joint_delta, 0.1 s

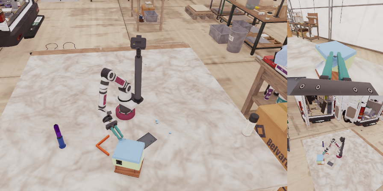R joints -5 35 132 84 90 -14, 364 254 216, 30 94 -16, 95 -31 -1, 13. Camera 1042 869 1292, -65 -43 -63, -57 82 3

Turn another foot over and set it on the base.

R499476498494484526500
